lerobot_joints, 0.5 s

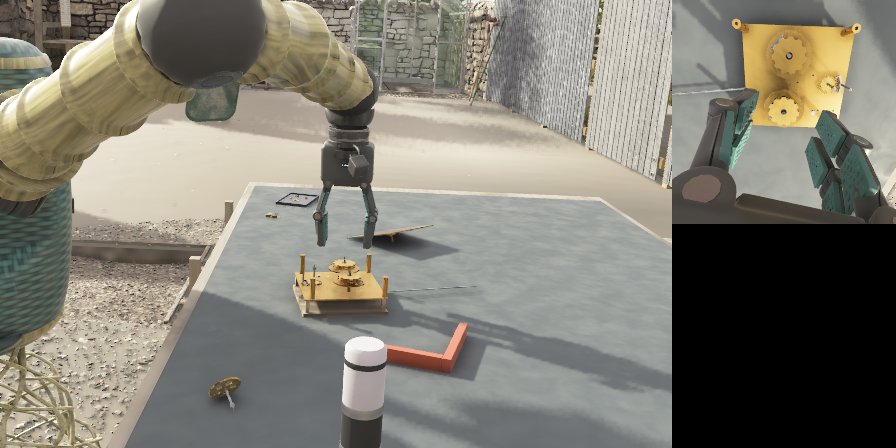R joints 157 64 27 127 -70 -77 -9, 552 -373 104, 1 0 -100, -82 58 -1, 60. Torso joints 428. Camera -59 -1350 428, 50 83 -26, 86 -51 5
{"j1.pos": 157.4, "j2.pos": 64.3, "j3.pos": 26.8, "j4.pos": 126.6, "j5.pos": -70.3, "j6.pos": -77.3, "j7.pos": -9.3, "grip.pos": 54, "t1.pos": 427.8}

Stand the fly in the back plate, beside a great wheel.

{"j1.pos": 158.0, "j2.pos": 64.2, "j3.pos": 26.6, "j4.pos": 126.6, "j5.pos": -70.0, "j6.pos": -77.4, "j7.pos": -9.5, "grip.pos": 54, "t1.pos": 473.3}
